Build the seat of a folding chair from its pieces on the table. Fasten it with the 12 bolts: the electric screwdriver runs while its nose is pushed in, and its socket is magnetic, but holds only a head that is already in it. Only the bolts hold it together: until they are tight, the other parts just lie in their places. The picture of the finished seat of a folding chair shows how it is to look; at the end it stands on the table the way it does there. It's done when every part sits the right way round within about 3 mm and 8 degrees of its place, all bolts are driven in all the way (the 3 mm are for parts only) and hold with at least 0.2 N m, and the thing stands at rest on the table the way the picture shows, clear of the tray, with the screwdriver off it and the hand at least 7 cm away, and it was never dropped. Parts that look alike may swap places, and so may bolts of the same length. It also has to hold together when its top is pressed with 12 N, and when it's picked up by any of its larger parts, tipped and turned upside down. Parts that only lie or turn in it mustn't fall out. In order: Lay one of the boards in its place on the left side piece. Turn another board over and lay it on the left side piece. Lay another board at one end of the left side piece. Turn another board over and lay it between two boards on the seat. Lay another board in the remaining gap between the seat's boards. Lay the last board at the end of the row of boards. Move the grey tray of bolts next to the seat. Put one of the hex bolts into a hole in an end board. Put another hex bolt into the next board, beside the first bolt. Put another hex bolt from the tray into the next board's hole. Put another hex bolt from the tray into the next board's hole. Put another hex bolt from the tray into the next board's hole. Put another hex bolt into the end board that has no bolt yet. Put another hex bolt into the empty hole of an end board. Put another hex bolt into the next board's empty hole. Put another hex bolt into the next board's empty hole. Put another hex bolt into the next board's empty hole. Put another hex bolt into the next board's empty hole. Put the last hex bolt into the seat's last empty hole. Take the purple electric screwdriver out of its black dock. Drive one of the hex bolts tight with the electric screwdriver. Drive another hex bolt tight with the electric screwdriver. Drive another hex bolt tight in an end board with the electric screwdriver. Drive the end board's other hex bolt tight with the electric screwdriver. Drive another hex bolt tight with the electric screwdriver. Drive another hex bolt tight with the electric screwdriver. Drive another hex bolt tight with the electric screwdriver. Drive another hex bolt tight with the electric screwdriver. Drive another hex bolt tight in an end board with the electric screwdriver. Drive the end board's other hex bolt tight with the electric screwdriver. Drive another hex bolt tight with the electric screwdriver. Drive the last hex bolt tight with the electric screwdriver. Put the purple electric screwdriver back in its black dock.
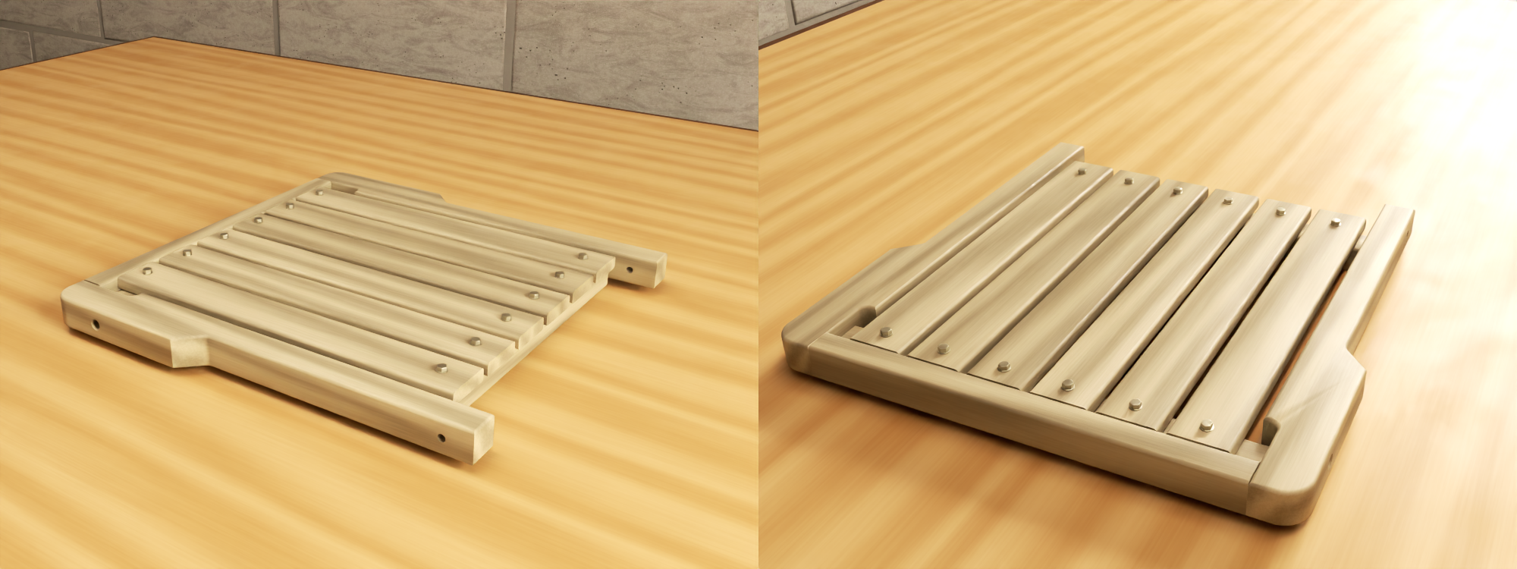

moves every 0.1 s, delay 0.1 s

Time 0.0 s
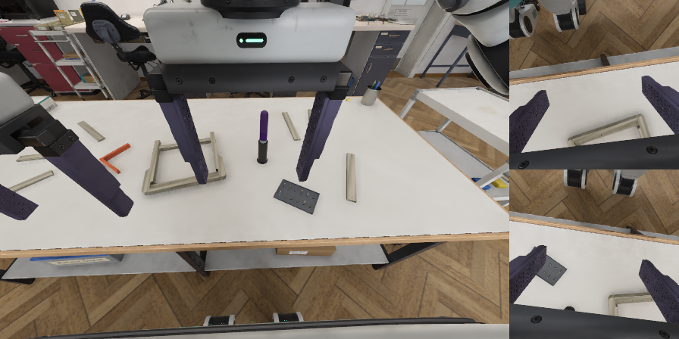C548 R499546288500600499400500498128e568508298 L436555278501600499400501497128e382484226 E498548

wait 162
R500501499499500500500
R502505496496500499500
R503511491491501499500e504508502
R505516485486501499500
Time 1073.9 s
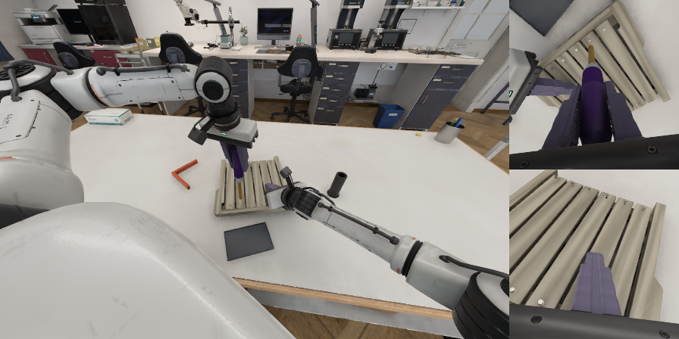C542 R513627364469557576593501537000e573563254 L488587347511597521408501540030e407527325 E538542

hold
hold
R503510498
hold
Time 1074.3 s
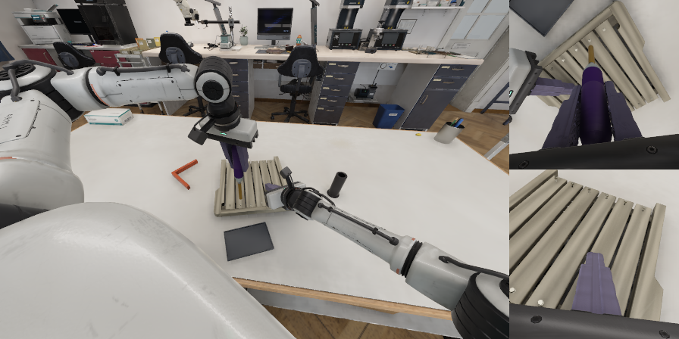C542 R513627364469556576593501538000e573564254 L488587347511597521408501540030e407527325 E538542

hold
hold
hold
hold
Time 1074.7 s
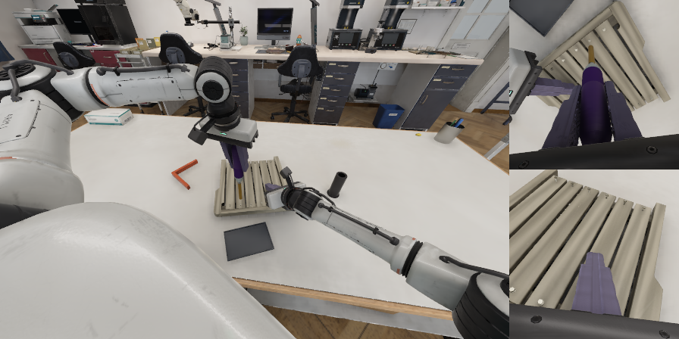C542 R513627364469556576593501538000e573564254 L488587347511597521408501540030e407527325 E538542

hold
hold
hold
R502509499
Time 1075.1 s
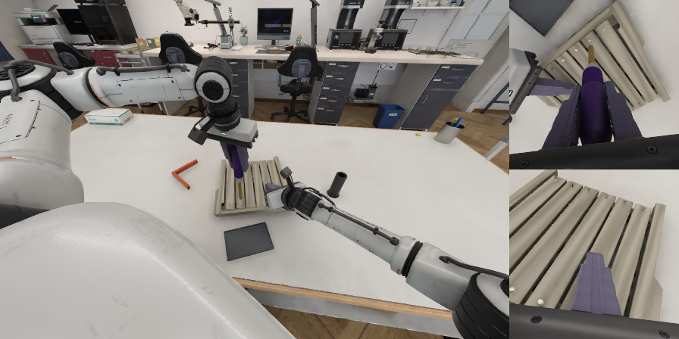C542 R513627364469556576593501537000e573564254 L488587347511597521408501540030e407527325 E538542

hold
hold
R502510498
R502509498
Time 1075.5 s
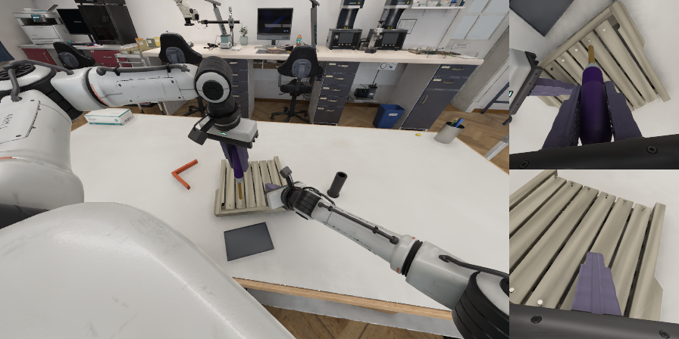C542 R513627364469557576593501537000e573563254 L488587347511597521408501540030e407527325 E538542

hold
hold
hold
hold
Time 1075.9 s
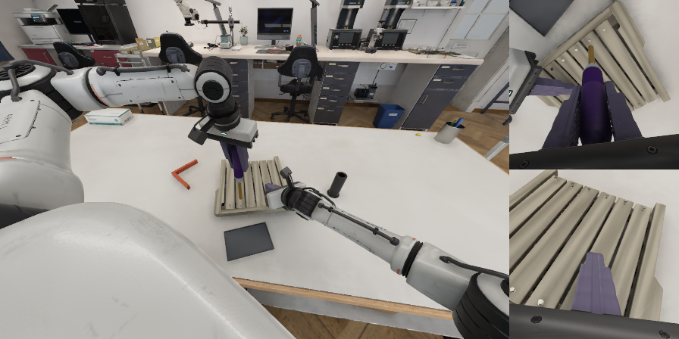C542 R513627364469557576593501537000e573563254 L488587347511597521408501540030e407527325 E538542

hold
hold
hold
hold
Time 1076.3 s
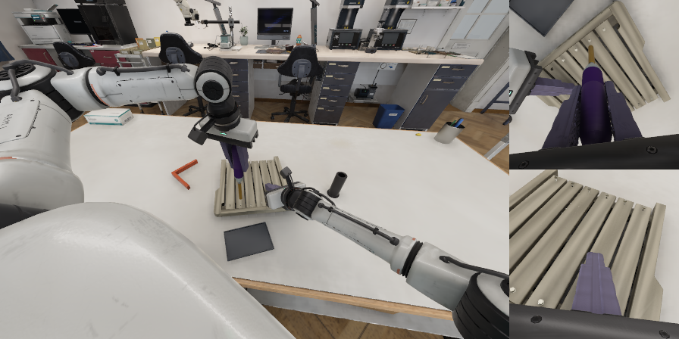C542 R513627364469557576593501537000e573563254 L488587347511597521408501540030e407527325 E538542

hold
hold
hold
hold
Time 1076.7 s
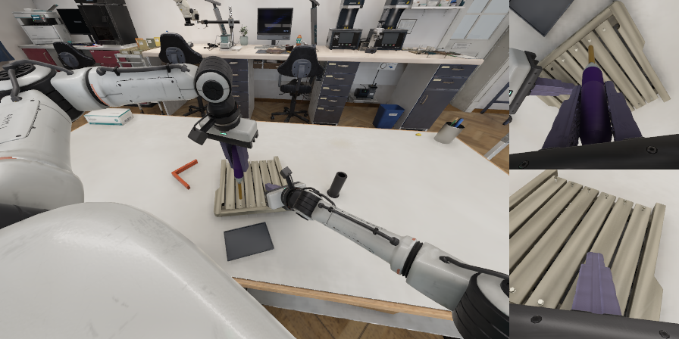C542 R513627364469557576593501537000e573563254 L488587347511597521408501540030e407527325 E538542

hold
hold
hold
hold
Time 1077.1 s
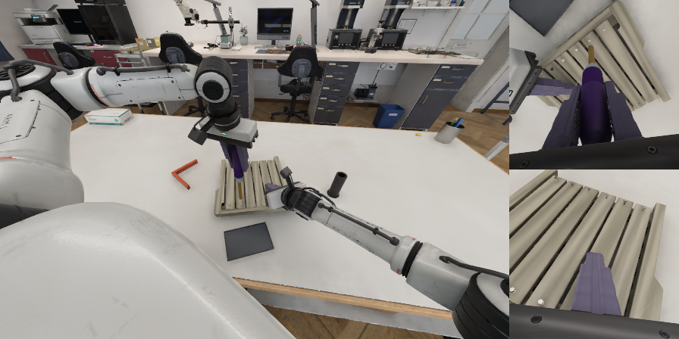C542 R513627364469557576593501537000e573563254 L488587347511597521408501540030e407527325 E538542

hold
hold
hold
R502508499
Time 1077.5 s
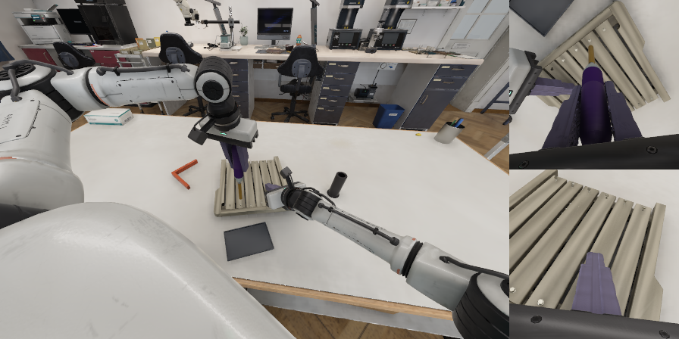C542 R513627364469556576593501537000e573564254 L488587347511597521408501540030e407527325 E538542

hold
hold
hold
L499502499
